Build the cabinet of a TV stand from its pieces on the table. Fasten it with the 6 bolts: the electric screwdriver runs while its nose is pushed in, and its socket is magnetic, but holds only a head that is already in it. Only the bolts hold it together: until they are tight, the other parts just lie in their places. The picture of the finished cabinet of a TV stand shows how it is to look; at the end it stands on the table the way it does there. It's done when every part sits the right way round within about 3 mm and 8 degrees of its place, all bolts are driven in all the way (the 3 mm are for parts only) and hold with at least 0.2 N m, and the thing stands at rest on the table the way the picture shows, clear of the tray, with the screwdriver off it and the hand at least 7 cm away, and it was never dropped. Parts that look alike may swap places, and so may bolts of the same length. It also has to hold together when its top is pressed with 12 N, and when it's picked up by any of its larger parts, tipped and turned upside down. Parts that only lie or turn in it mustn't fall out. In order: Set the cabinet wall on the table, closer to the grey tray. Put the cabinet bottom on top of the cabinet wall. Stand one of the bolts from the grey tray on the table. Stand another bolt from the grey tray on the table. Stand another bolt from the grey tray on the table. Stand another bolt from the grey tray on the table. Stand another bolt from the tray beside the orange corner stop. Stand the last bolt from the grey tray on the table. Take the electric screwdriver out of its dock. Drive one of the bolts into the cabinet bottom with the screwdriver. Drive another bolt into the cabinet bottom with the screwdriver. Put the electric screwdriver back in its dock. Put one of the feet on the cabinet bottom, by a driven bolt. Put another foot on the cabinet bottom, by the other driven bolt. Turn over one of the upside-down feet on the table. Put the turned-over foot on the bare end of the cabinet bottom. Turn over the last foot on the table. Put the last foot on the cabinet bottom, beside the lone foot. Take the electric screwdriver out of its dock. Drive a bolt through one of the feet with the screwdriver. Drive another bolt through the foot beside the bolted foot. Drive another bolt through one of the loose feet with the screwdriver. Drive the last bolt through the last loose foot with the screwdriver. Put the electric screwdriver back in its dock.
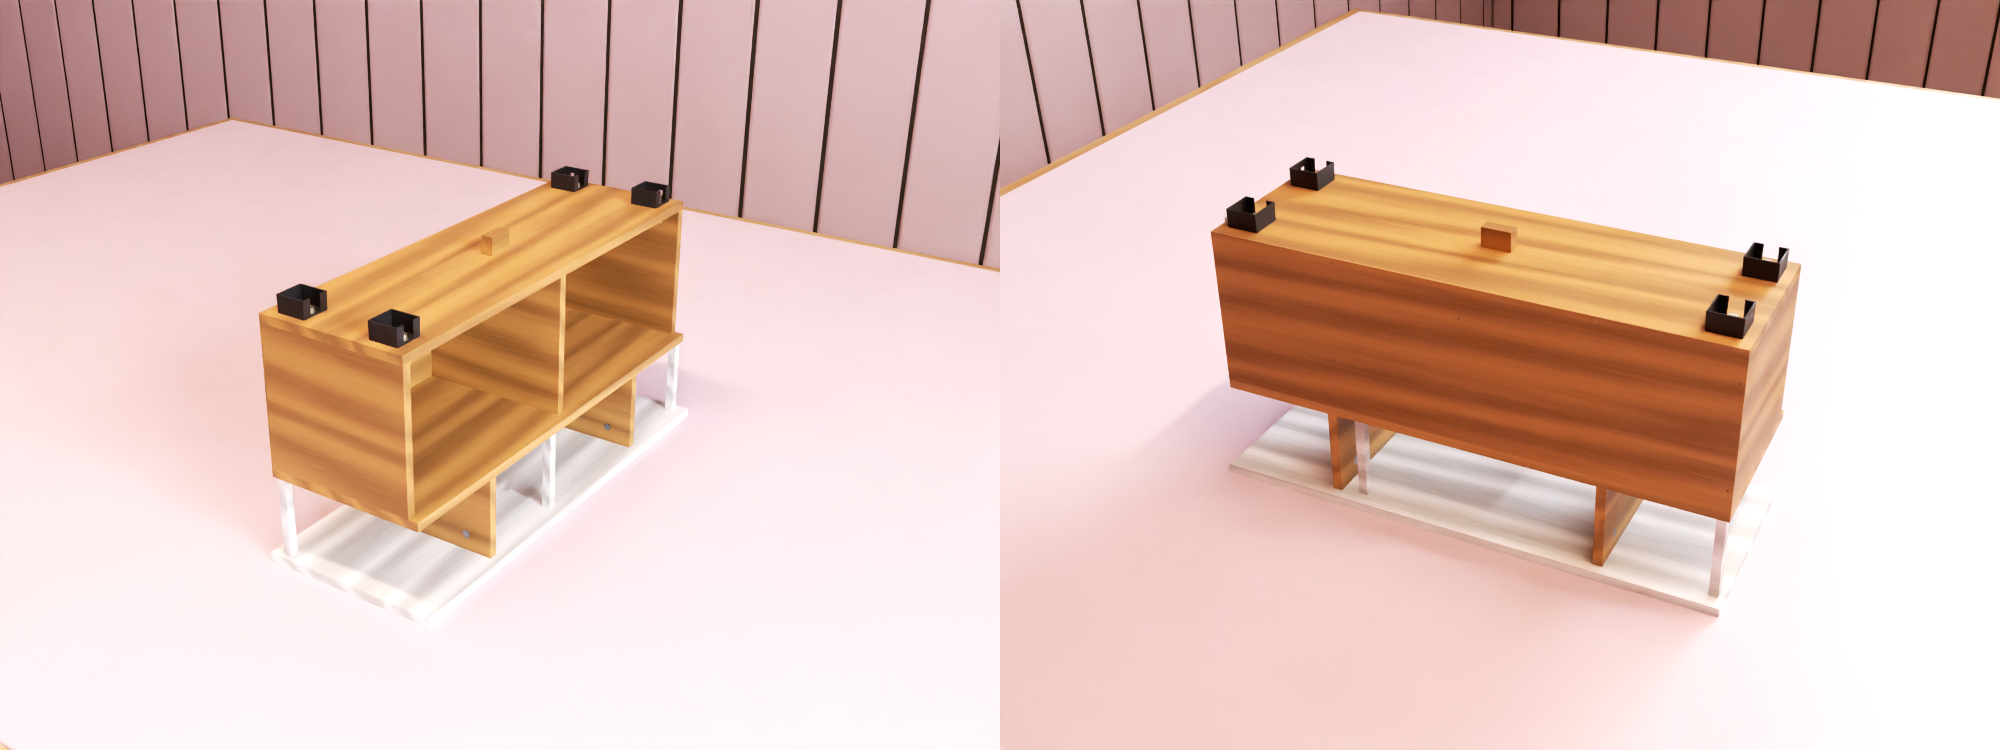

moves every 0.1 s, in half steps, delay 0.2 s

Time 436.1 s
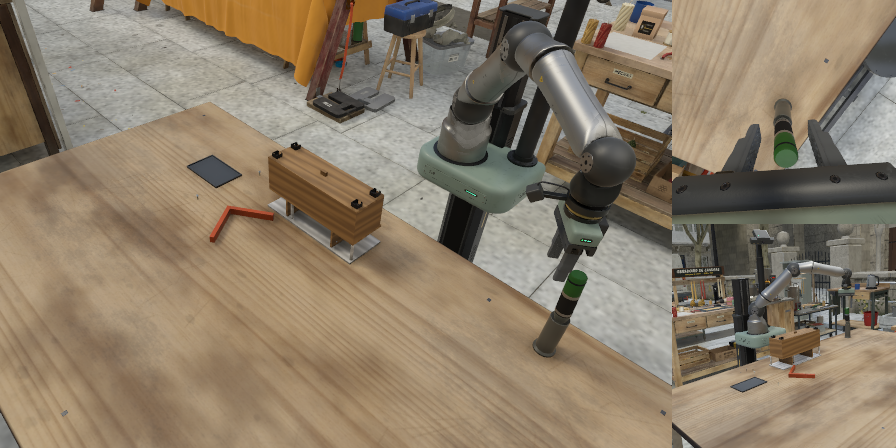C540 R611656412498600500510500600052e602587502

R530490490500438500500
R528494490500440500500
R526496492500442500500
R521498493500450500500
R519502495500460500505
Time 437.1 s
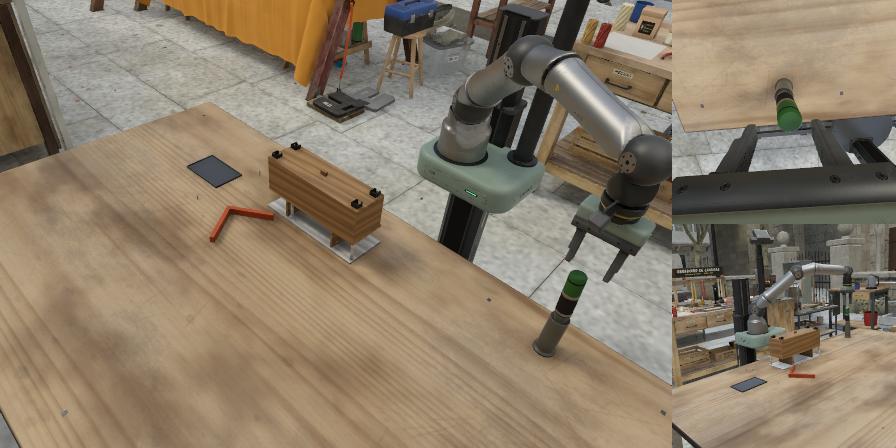C540 R623653408499600499428500569060e604592497

hold
hold
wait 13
R498510500
R494536497498502500500e478504499
R490570497496502497500e460508496
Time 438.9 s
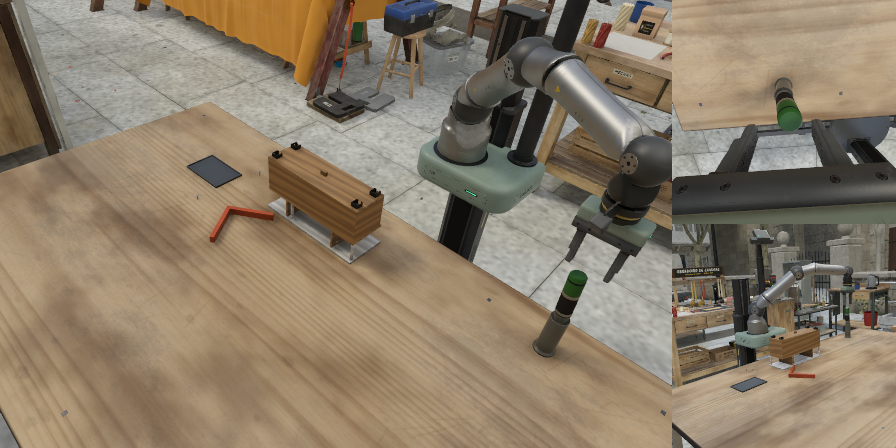C540 R623653408499600500428499569060e604593497

R492592501493500495500e454510495
R501590504493500495500e454510499
R507566507493498495500
R507532505e480502501
R504508503498500498500
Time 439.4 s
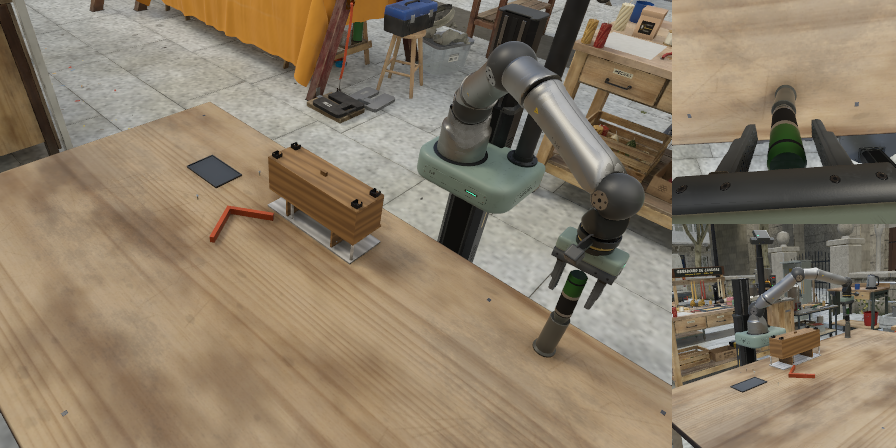C540 R622673408502600495428505569060e594595495

hold
hold
hold
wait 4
R500500500500500500460
R500500500500500500460
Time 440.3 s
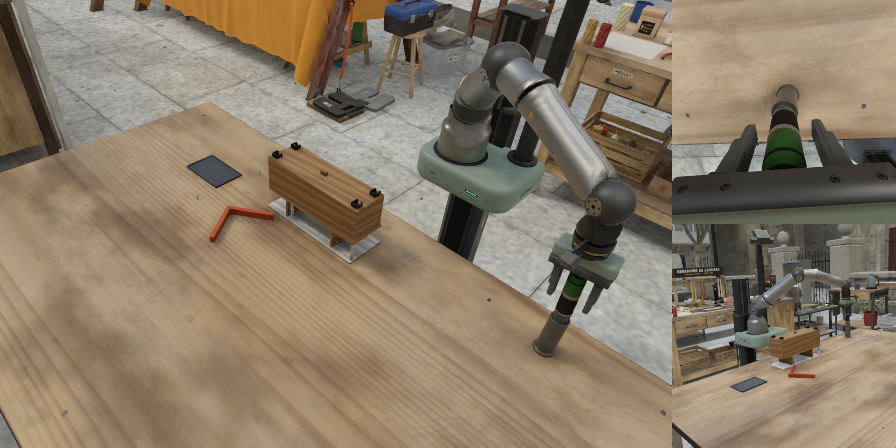C540 R622676409503600493428507569060e591595495

R500500500500500500460
R500500500500500500490
R500500500500500500490
R500500500500500500490
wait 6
R500498500
R500494500502500502500
R502486498504500503500
R502474498504500503500
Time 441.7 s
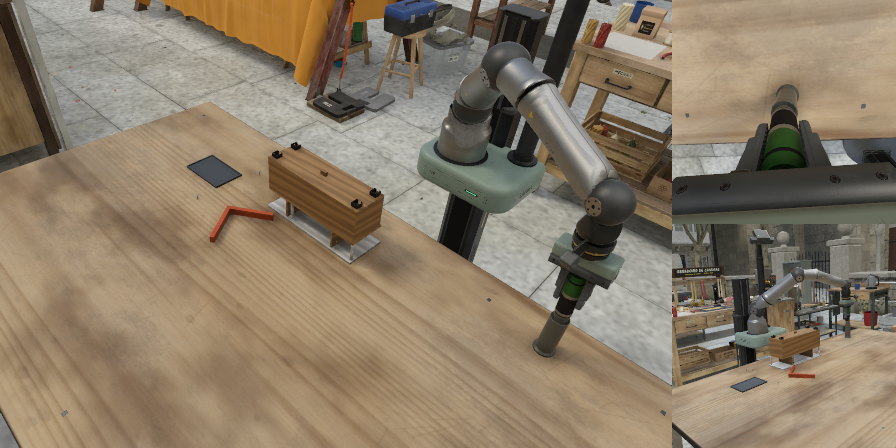C540 R622676409503600493428507569033e591595495

R500460498504500503500
R502446498503500505500
R502434498503500505500
R502426498504500503500
R500426498
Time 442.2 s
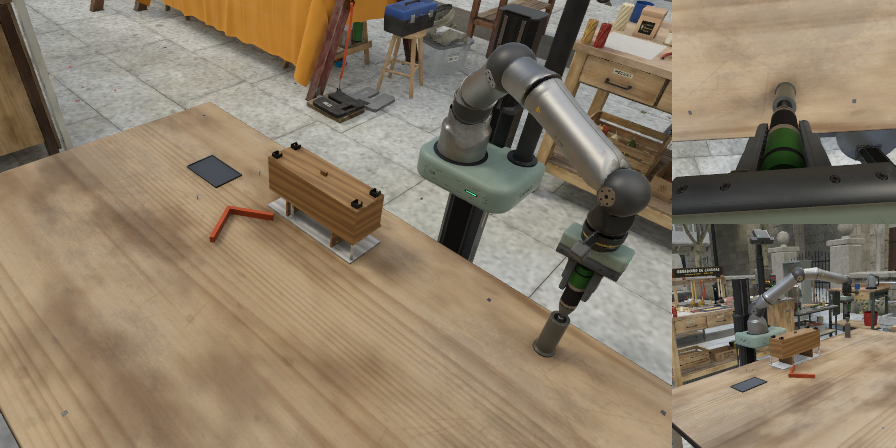C540 R623667408500600497428502569033e595595495

R500434498
R500446500
R502464502
R500480502
R500490500
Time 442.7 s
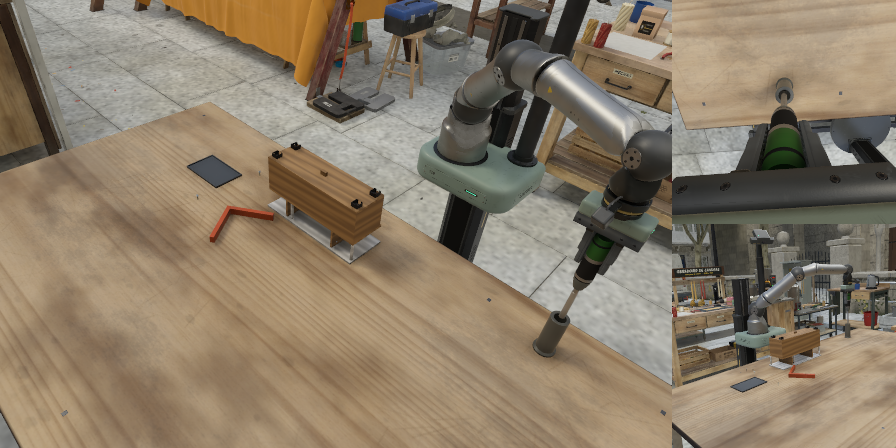C540 R623649408499600499428500569033e598594496

hold
hold
hold
B500499500
B500492500
B500481500
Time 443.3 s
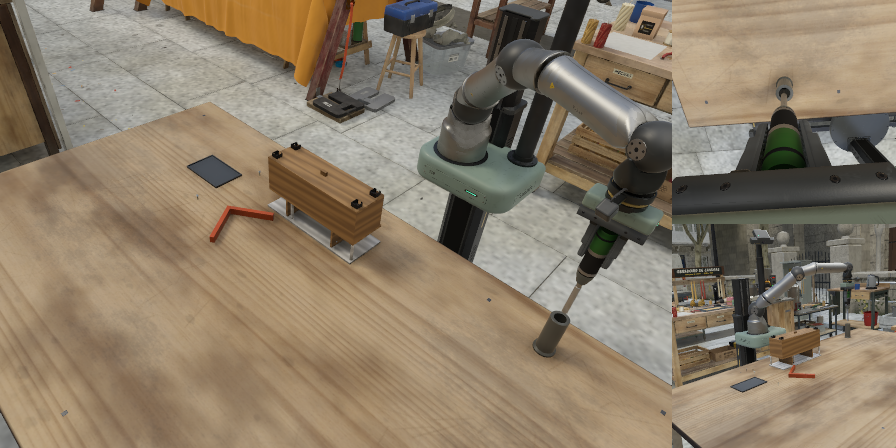C540 R623647408499600499428500569033e599594496

B500469500
R498496502 B500458500
B500450500
B500443500
B500439500
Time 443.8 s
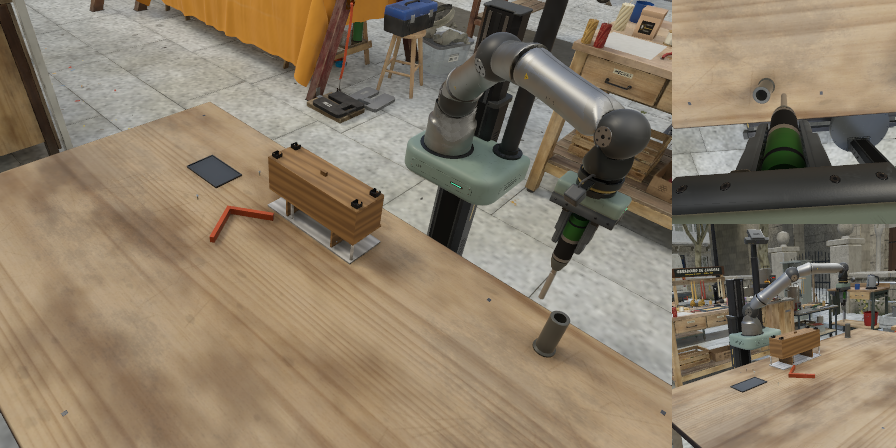C540 R612647419499600499428500569033e590594505

B500437500
B500438500
B501441500
B501446500
B500452500
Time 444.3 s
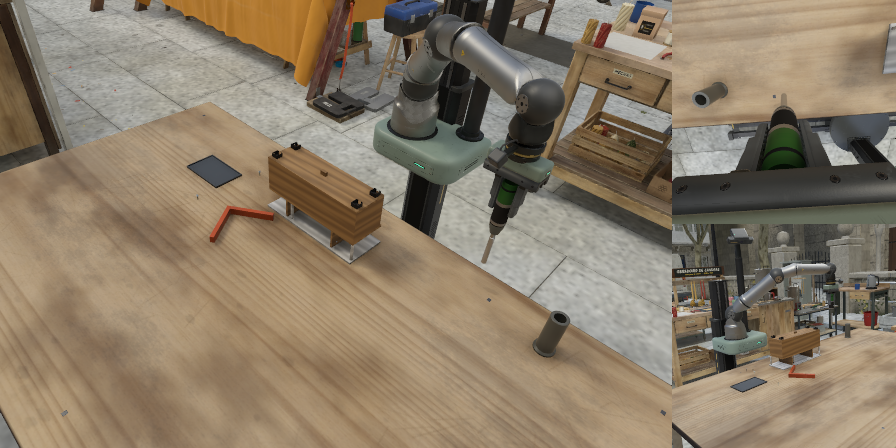C540 R587646443499600499428500569033e566594529

B500461500
B500471500
B500483500
hold
hold
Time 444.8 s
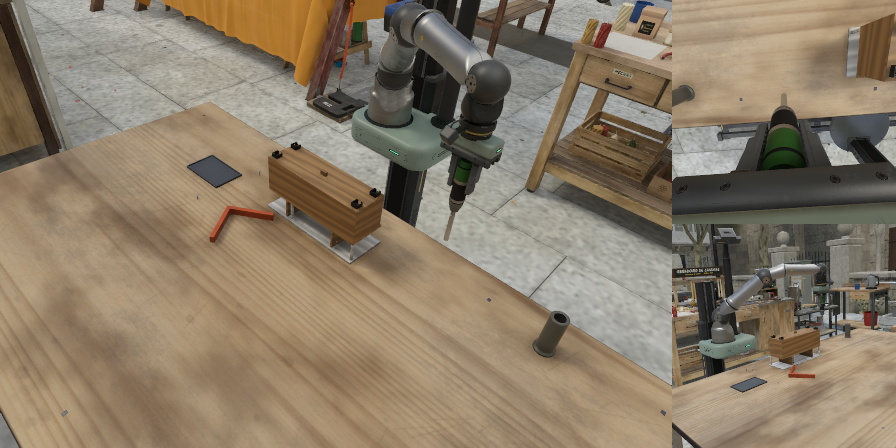C540 R571646459499600499428500569033e548594546

hold
hold
hold
hold
hold
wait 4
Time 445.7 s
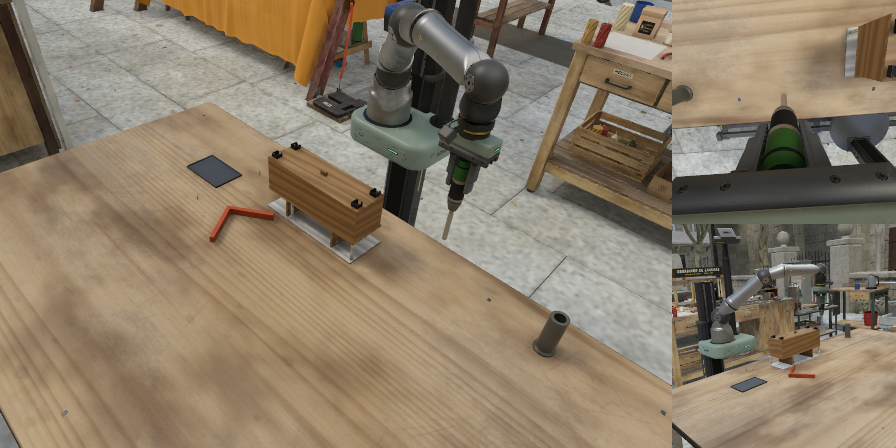C540 R571647459499600499428500569033e547594547

R495496503
R491492509
R479486519
R467478529
R453470542
R444462552
R435456559
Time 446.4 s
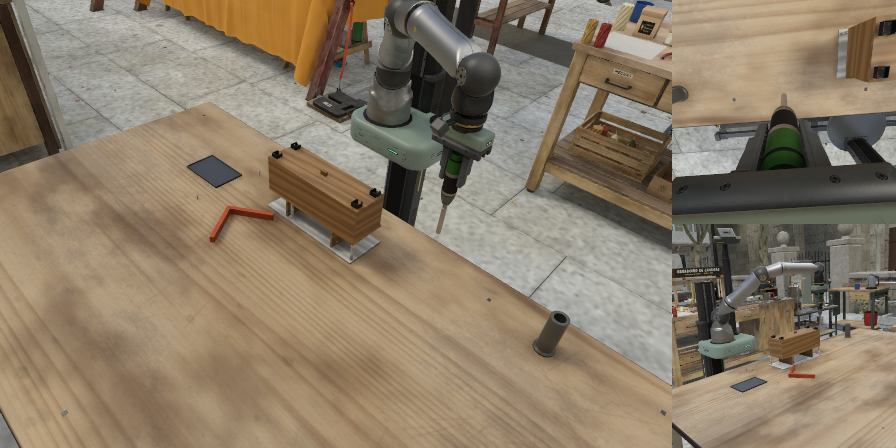C540 R567644463499600499428500569033e544589551

R430456562
R428458564
R428464564
R428470564
R425476566
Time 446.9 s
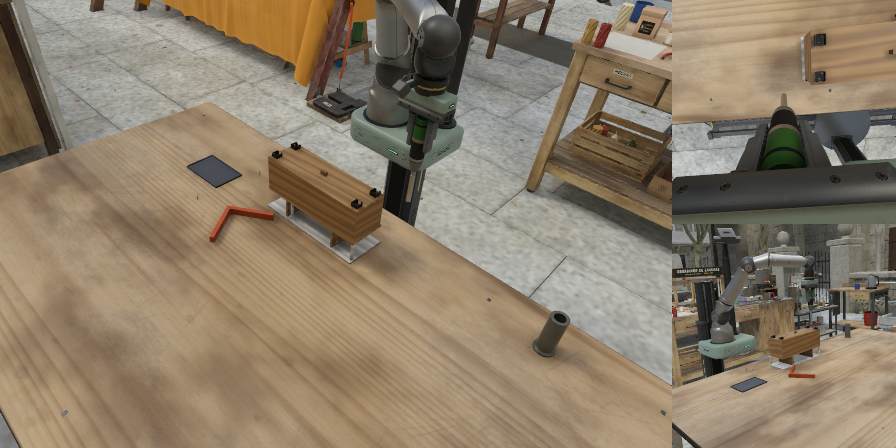C540 R550634478499600498428501569033e535574570

R423484567e486472565
R423490567
R421494567
R423496567
R421498569
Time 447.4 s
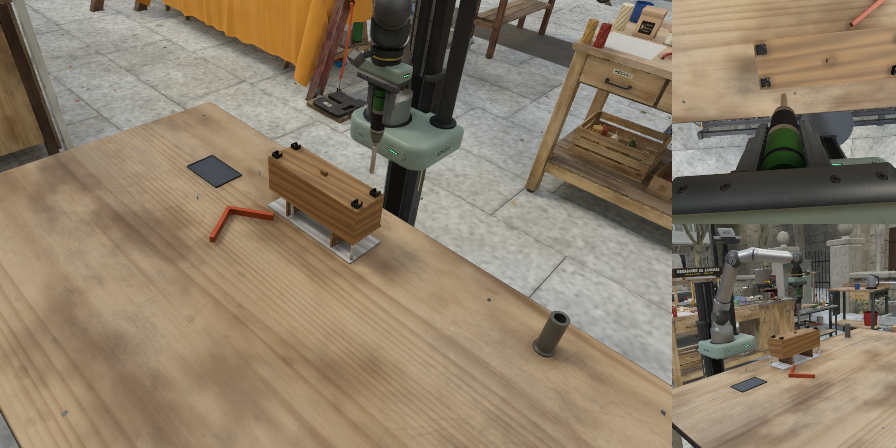C540 R530628496499600498428501569033e532565589

R421498569
R423496569
R423498567
R423498567
R423500567502500500500
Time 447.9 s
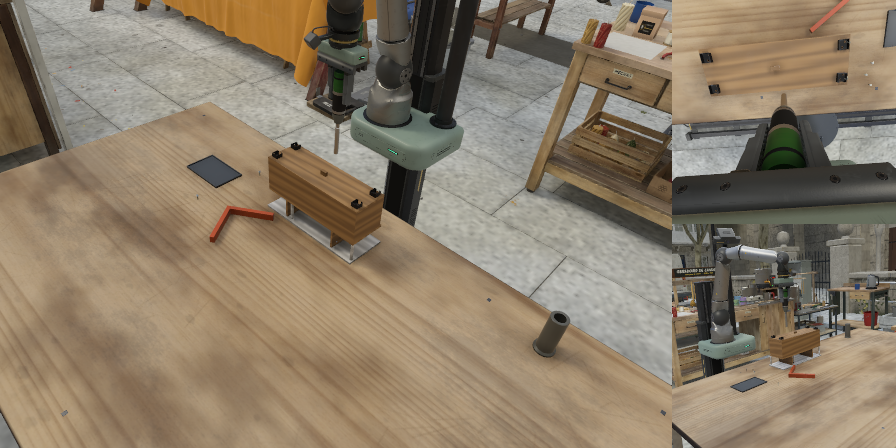C540 R506628517499600498428501569033e535560603

R425504568
R427514566
R432526561
R439540554
R446554549
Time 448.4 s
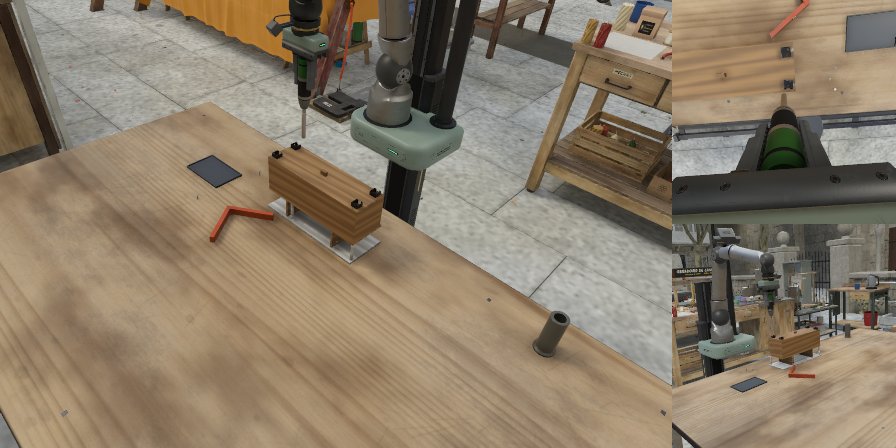C540 R484630536499600499428500569033e536559609

R453566544
R456576540
R456582536
R458582536
R465578533
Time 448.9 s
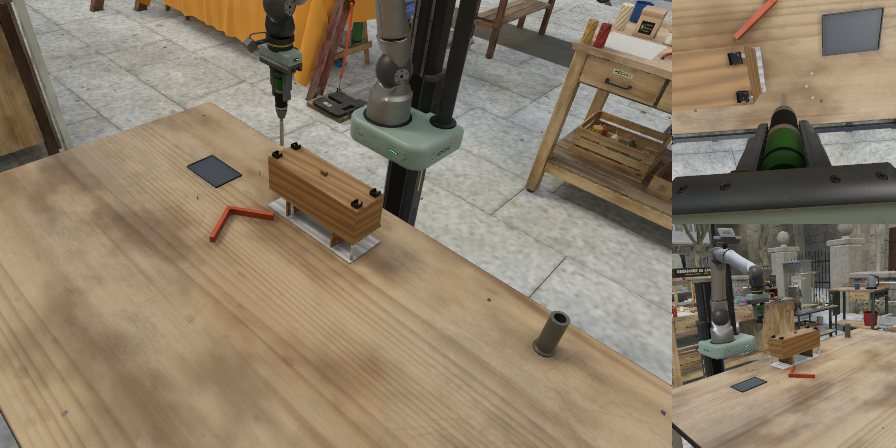C540 R470646549499600499428500569033e530560610

R474568528e460512500
R479554521
R484538514
R491524507
R497512504
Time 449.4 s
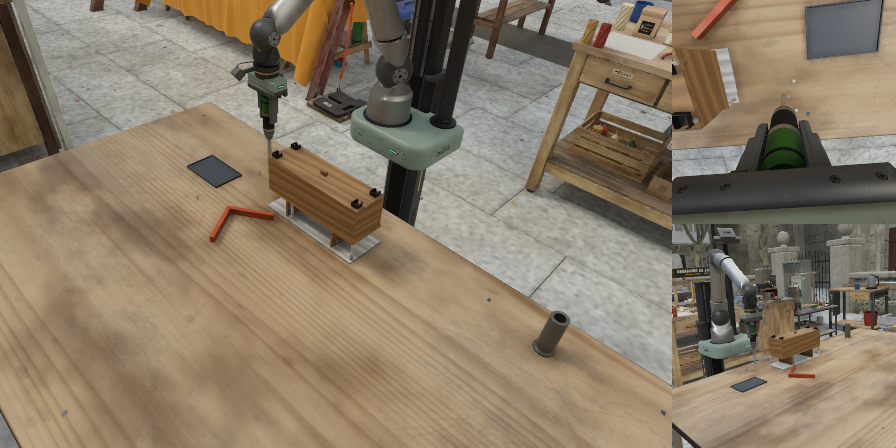C540 R460667558499600499428500569033e519563609

hold
hold
R500498500
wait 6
R502498502
R507502507
R512506512
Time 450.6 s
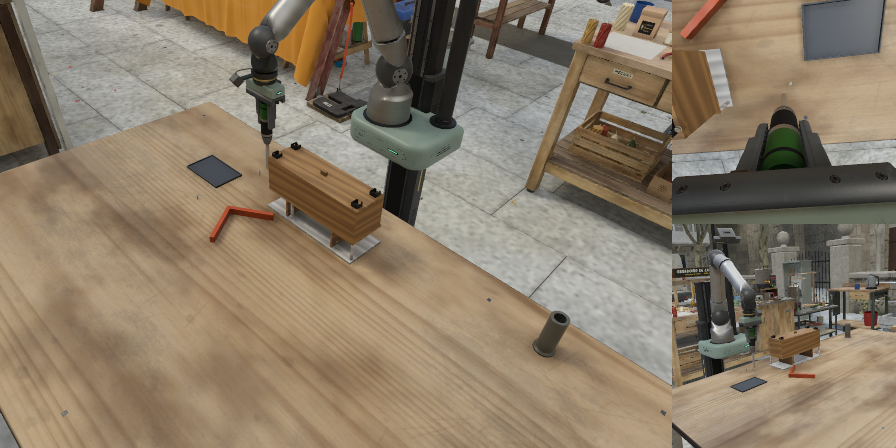C540 R459671558499600499428500569033e517564609

R512504512
hold
R502500502
hold
hold
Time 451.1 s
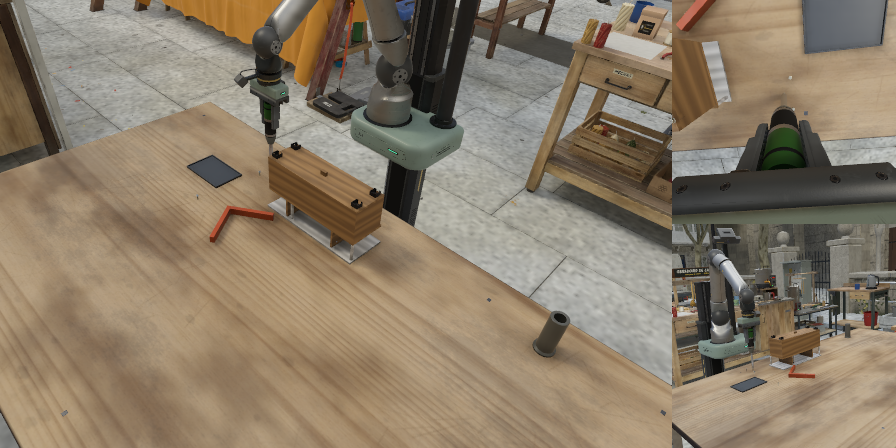C540 R461672561499600499428500569033e519564609

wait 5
R500500498502500500500
hold
hold
hold
hold
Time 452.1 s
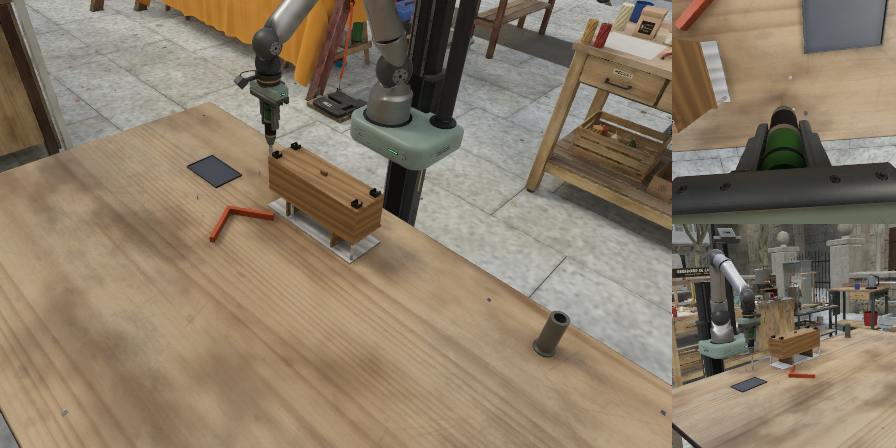C540 R461673560499600500428499569033e518564609

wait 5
R500502500
R500508500
R500508500
hold
hold
hold
hold
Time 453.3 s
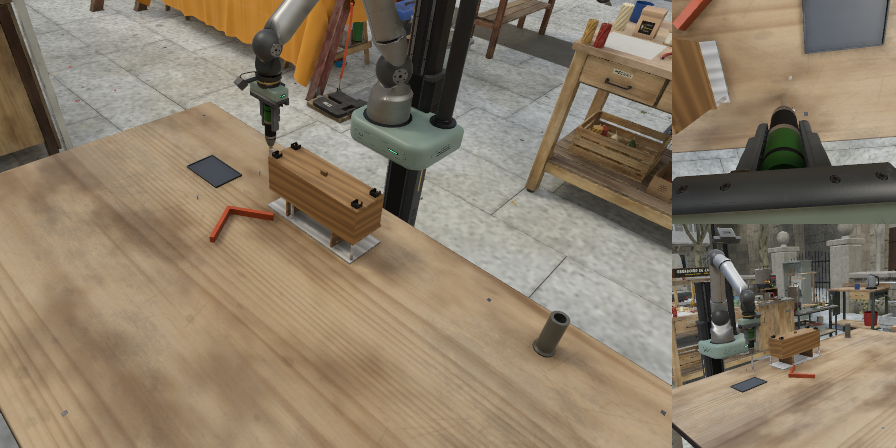C540 R461674560499600500428499569033e518564609

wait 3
R500502500500502500500
R500502500500508500500
R500502500500524500500
R500502500500540500500
R500502500500546500500
R500502500500544500500e498502502
R500502500500532500500
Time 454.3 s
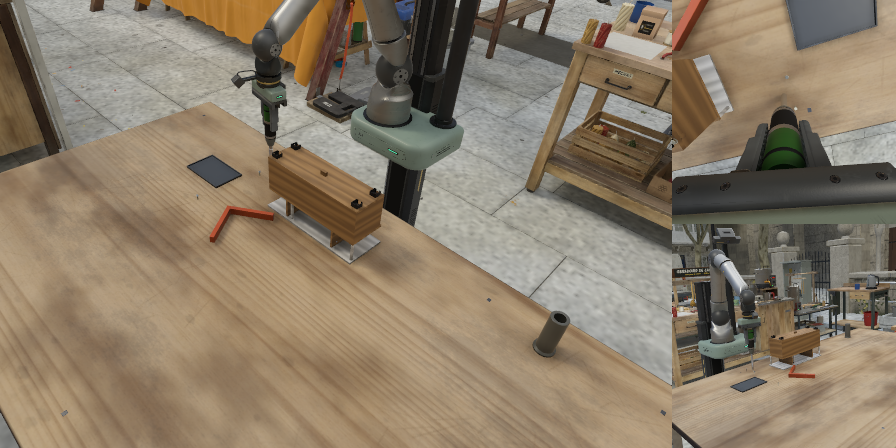C540 R461674560499600500444499583033e518564608

R500502500500516500500
R500502500500506500500
hold
hold
hold
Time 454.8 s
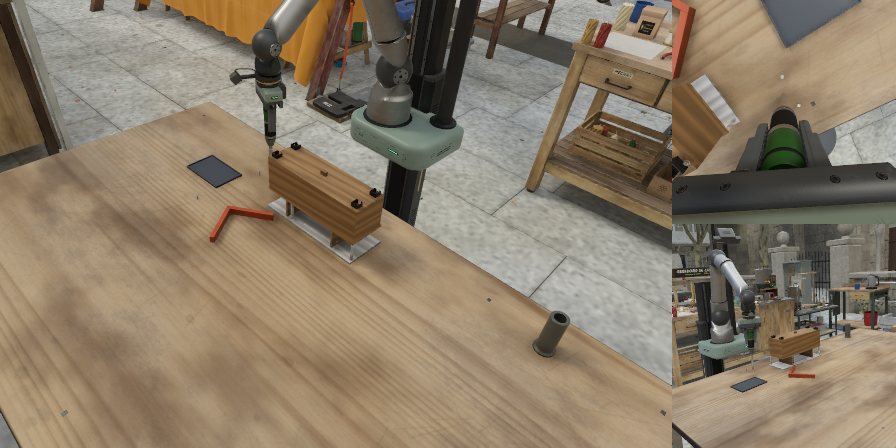C540 R461674560499600501462499593033e518564608

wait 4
R500502500500492500500
R500502500500478500500
R500502500500462500500
R500502500500452498500e499500496
R500502500500450498500
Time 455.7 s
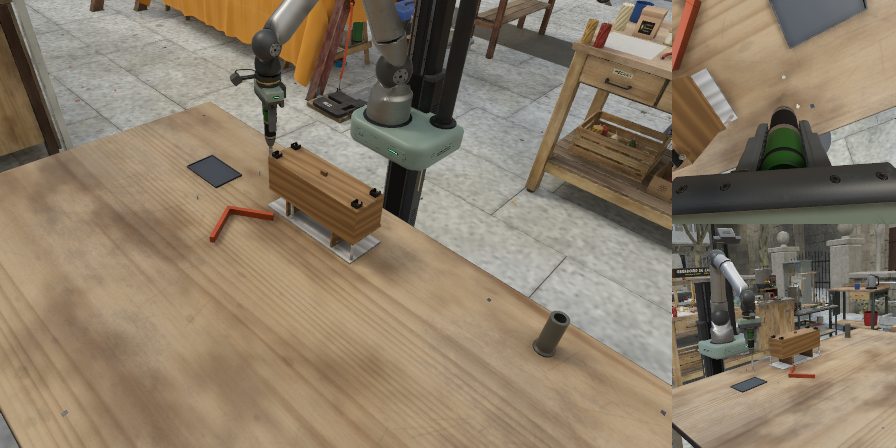C540 R461674560499600500452499587033e518564608

R500498500500458500500
R500498500500472500500
R500498500500488500500
hold
hold
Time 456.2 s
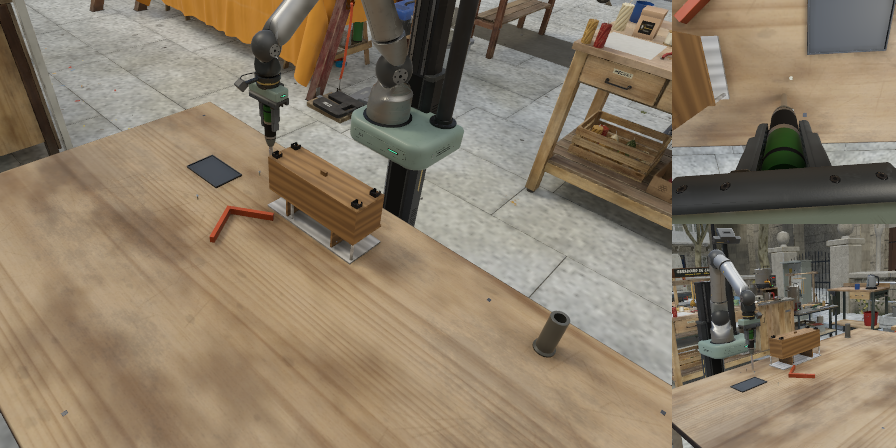C540 R461674560500600501423500564033e517564608

hold
hold
hold
hold
hold
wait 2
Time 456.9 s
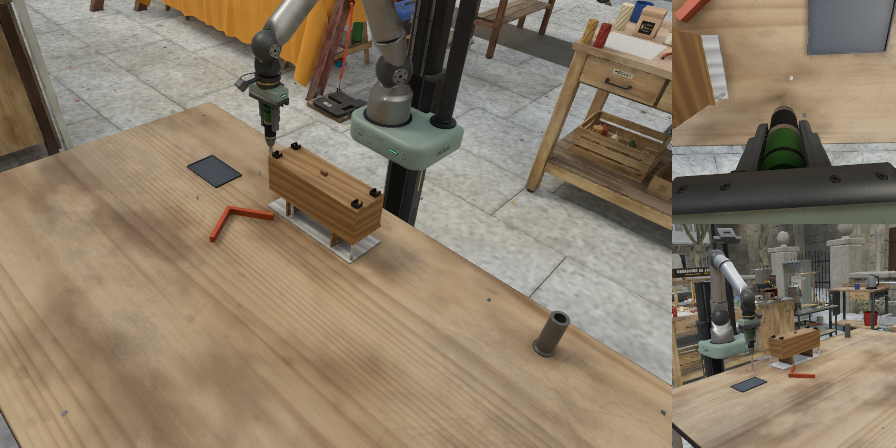C540 R461674560500600500423499564033e517564608

hold
hold
hold
hold
hold
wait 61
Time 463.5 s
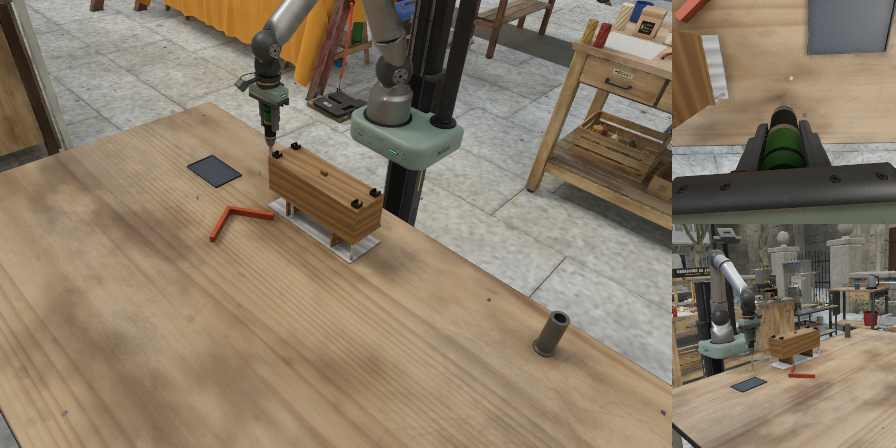C540 R461674560500600500423500564033e517564608

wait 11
R500496500
R500490500
R501482496
R503472492
R504456484
R507442477
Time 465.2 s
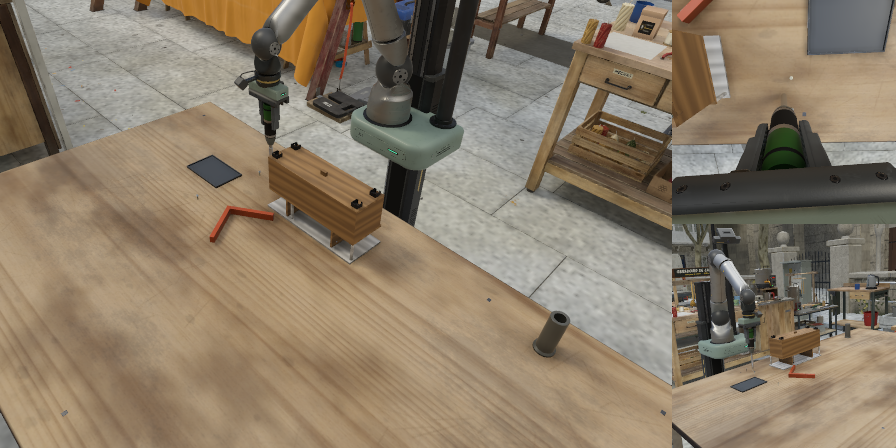C540 R461672560500600500423500564033e518564609

R511428465500502500500
R514420458
R518416450498502500500
R518412446
R520412444500502500500
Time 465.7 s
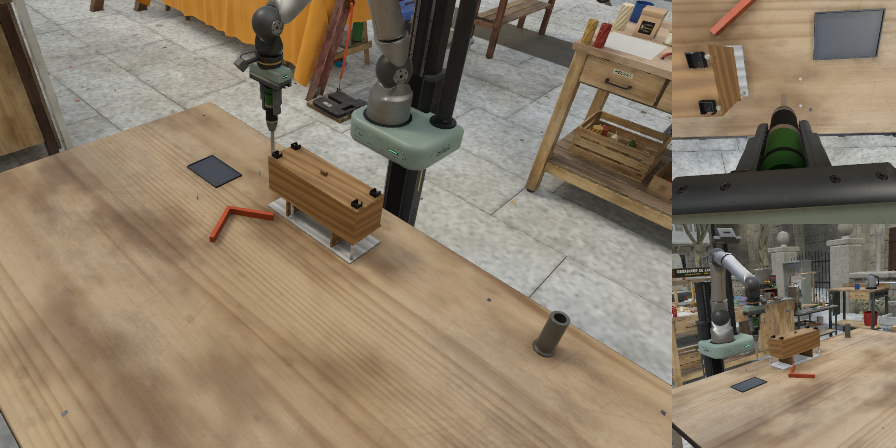C540 R464655552500600501424500565033e524562609

R521414442500504502500
R522424436498504502500
R522438433
R522460433500502500500
R522478436500504500500
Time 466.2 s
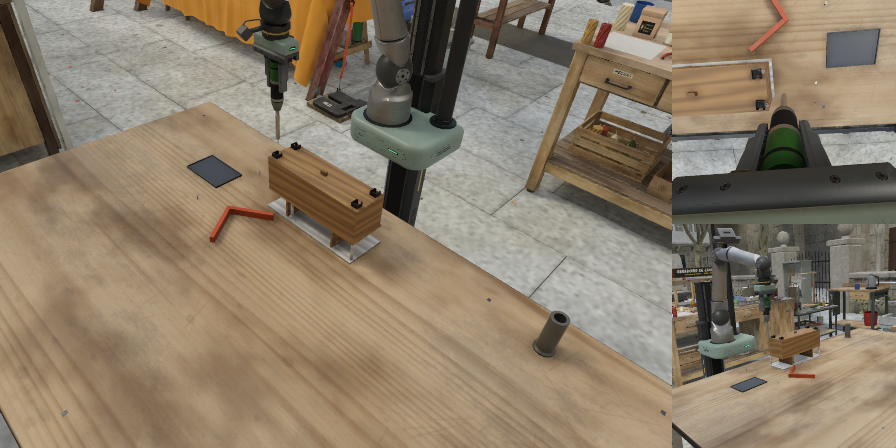C540 R470632536499600500426500567033e527562605

R518496446
R514506460498502500500
R509508477
R503508490
R501504496
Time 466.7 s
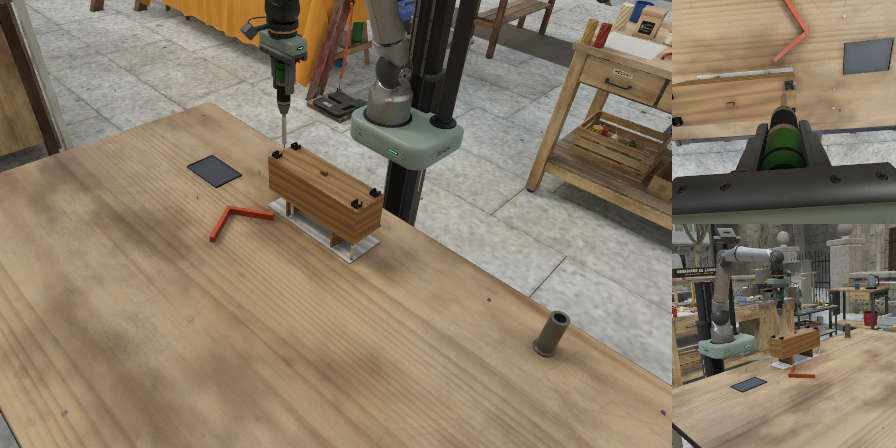C540 R475627520499600499427500569033e522565597

hold
hold
hold
hold
hold
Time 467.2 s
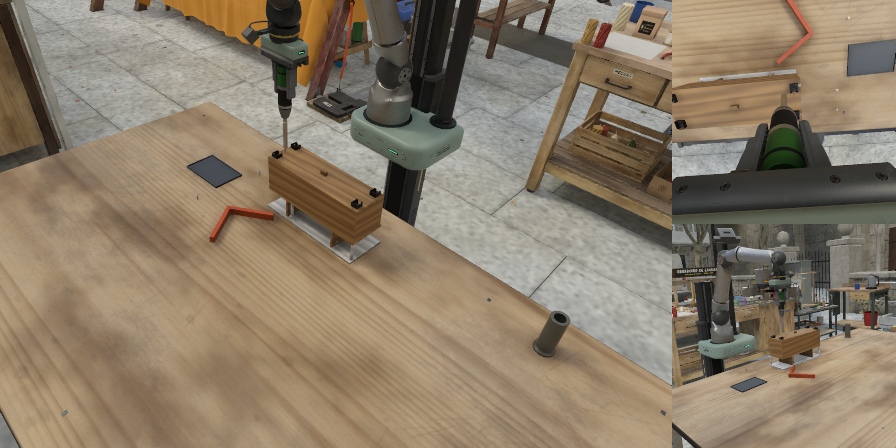C540 R476628519499600499428500569033e522565597

hold
hold
hold
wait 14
R493502505
R480504515
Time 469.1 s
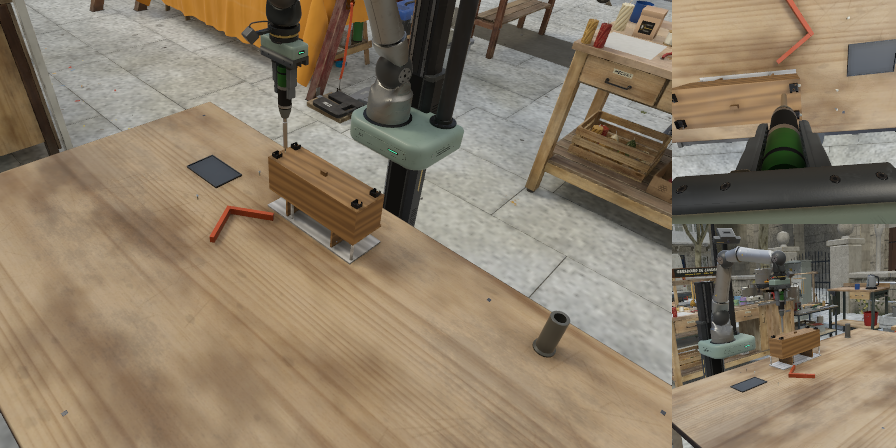C540 R476628519499600499428500569033e522565597

R471506520
R480504515
R493500505
hold
hold
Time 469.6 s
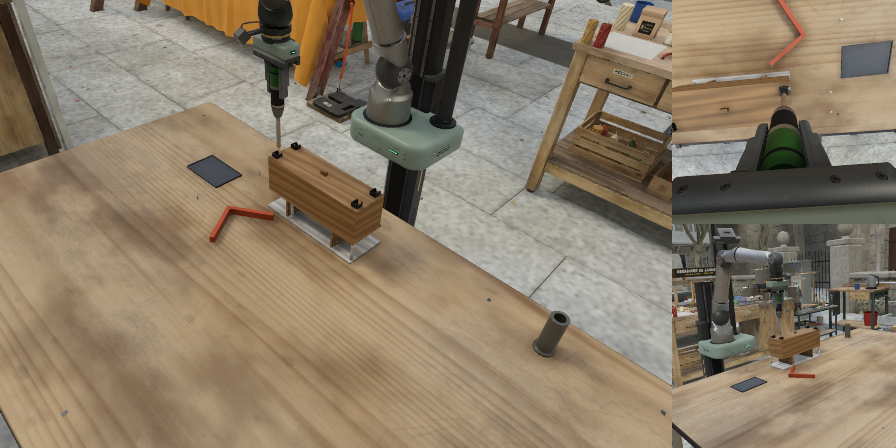C540 R471630522500600499428500569033e521565598

hold
R500498500
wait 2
R500508500
R498522498502500498500
R498522498
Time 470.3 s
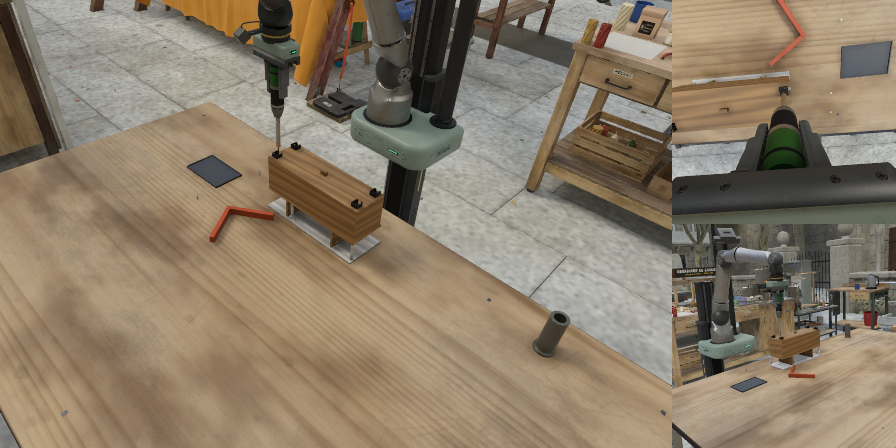C540 R471630522499600499428500569033e521565598

hold
R502500502
hold
hold
hold
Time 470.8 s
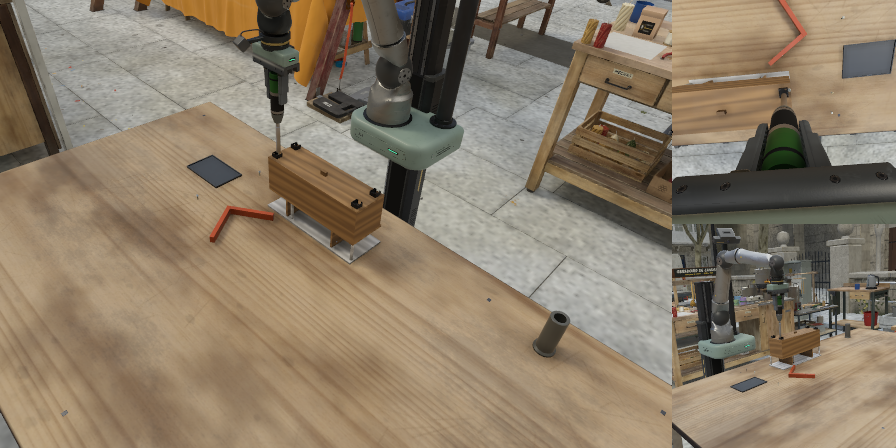C540 R471634522500600500428500569033e520566597

hold
hold
hold
R500502498
R501504496502500500500
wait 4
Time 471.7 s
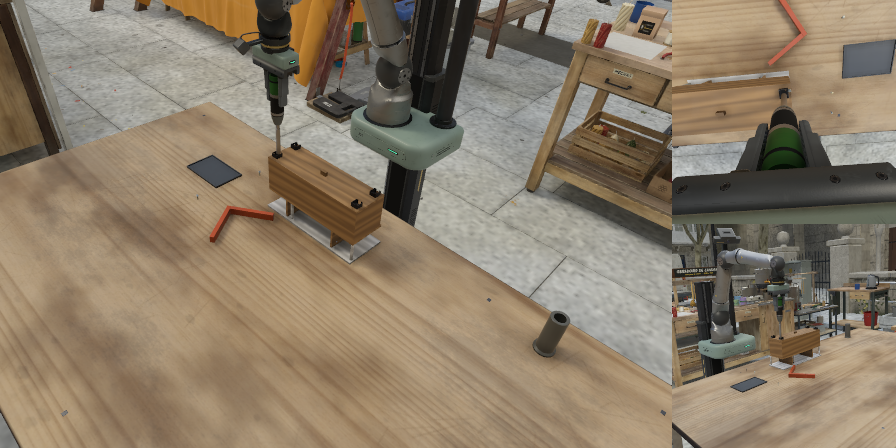C540 R471635521500600501427499569033e519566596

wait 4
R500504500
R500510500
R500512500
R500512500
R500510500
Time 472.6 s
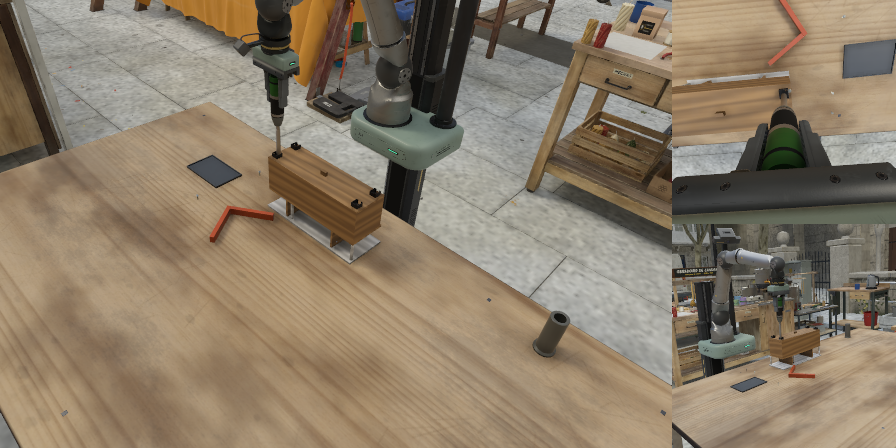C540 R471635521500600501428499569033e519566596

hold
R500510500
hold
R498508500
hold
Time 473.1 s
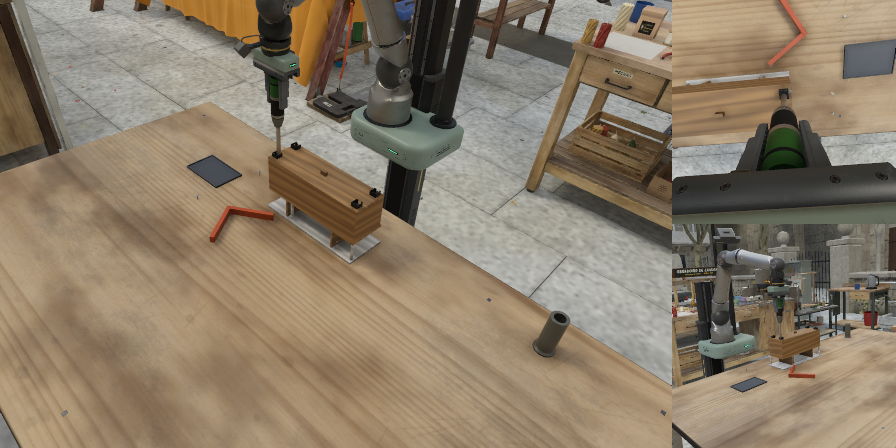C540 R471636522500600501427499569033e519566596

hold
R500510500
hold
hold
hold
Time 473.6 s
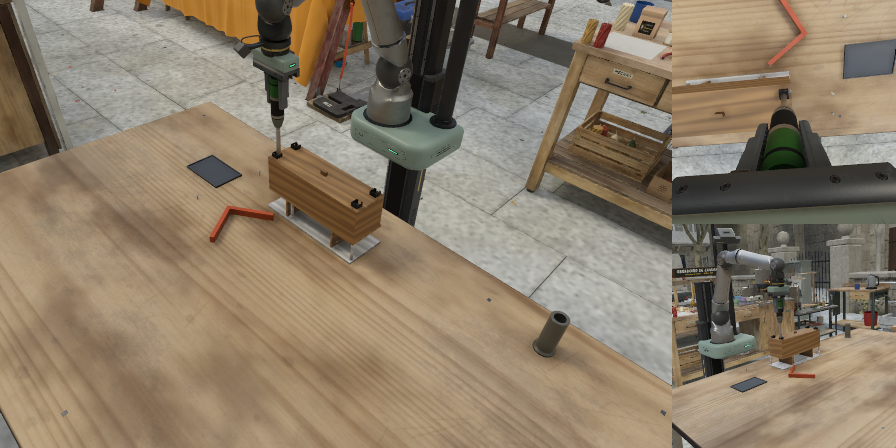C540 R471636522500600501427499569033e519567596

hold
hold
hold
hold
R500510500
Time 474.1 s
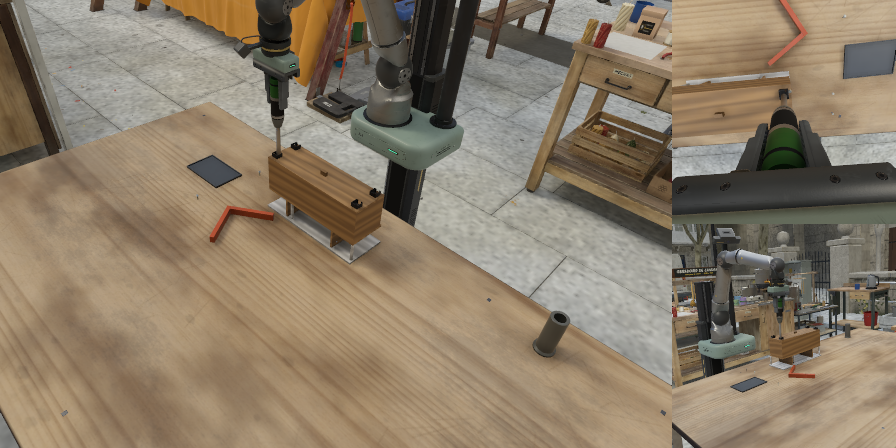C540 R471636522500600501427499569033e519566596

hold
hold
hold
hold
hold
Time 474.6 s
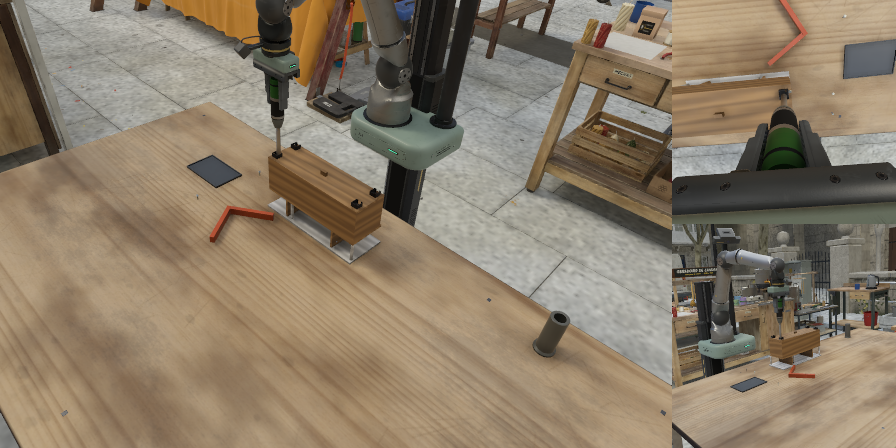C540 R471637522500600501427499569033e519566596

hold
R498510500
hold
hold
hold
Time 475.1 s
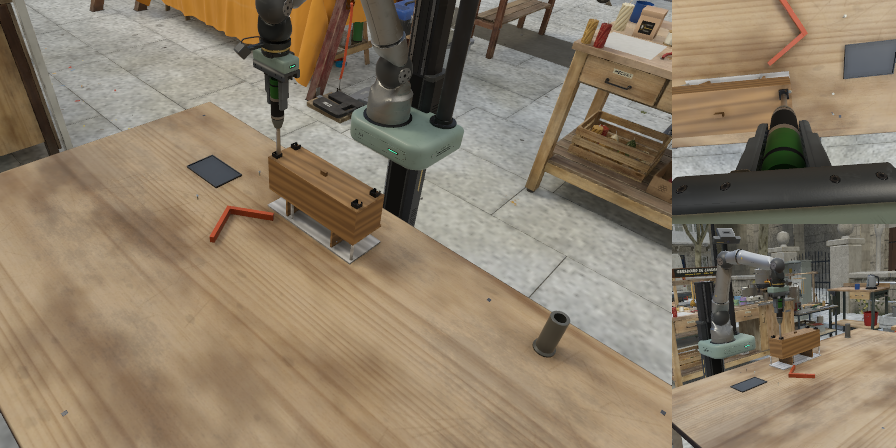C540 R471637522500600501427499569033e519567596

hold
hold
R500510500
hold
hold
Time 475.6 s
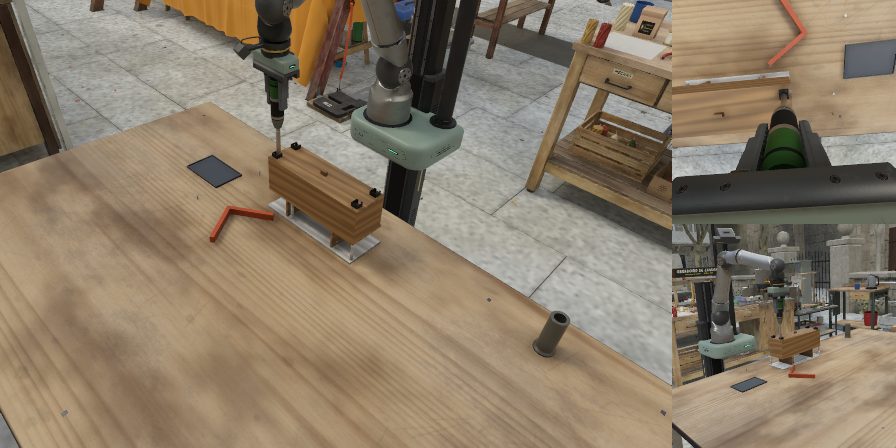C540 R471637522500600501427500569033e519567596

hold
hold
hold
hold
R500510500
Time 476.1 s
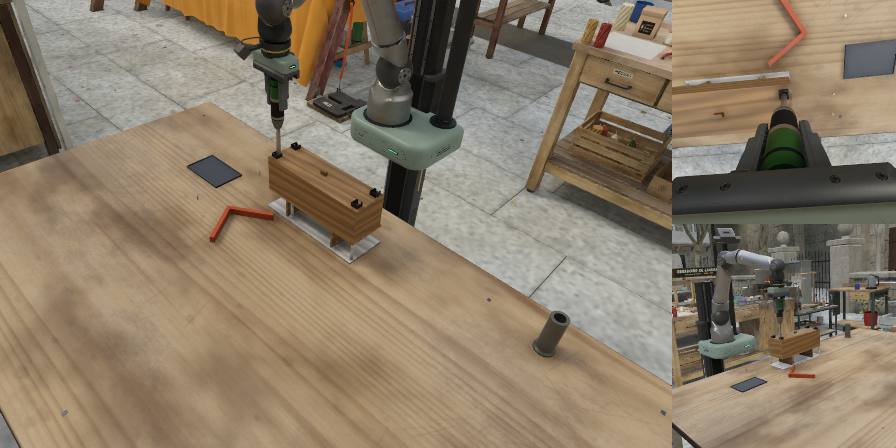C540 R471637522500600501427499569033e519567596

hold
hold
hold
hold
hold
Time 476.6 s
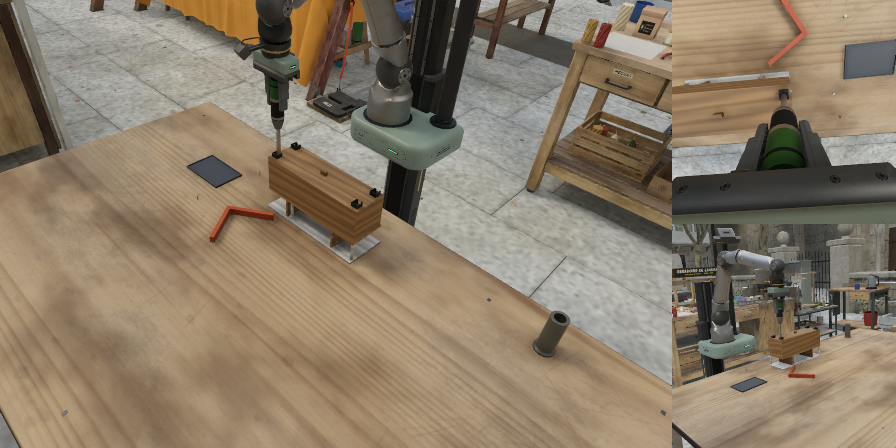C540 R471637522500600501427499569033e519567596

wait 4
R498504500500496500500
R496494501498488502500
R493490503496486501500
R494492501498490502500
R496492501
hold
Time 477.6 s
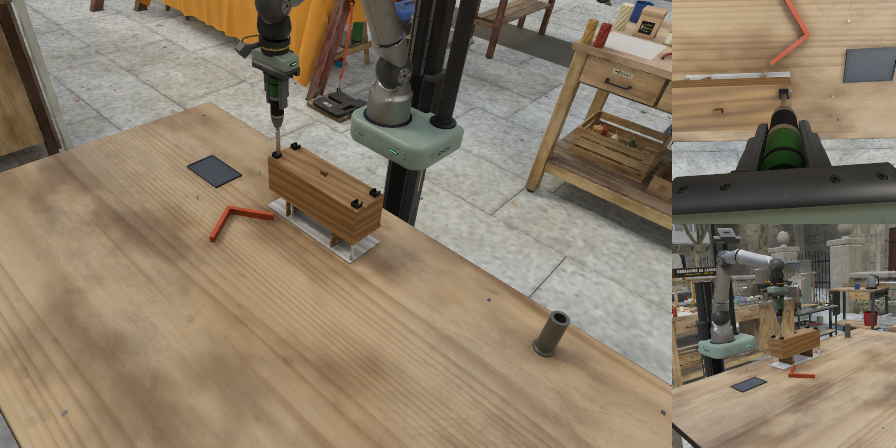C540 R470636522500600499423501564033e519566597

R500498500500500502500
hold
hold
hold
hold
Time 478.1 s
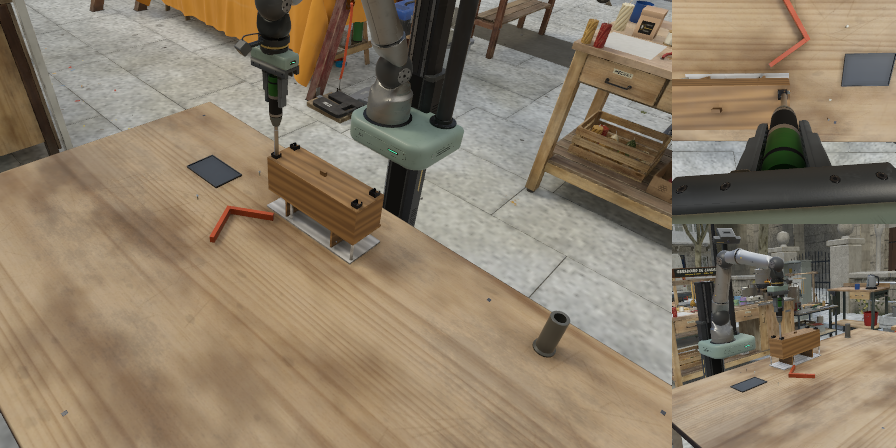C540 R470636522499600499422500562033e519566597

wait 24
R502496502
R502490500
R502484500
R497482506
R492480515
R486488526500502500500
R481500536500504500500
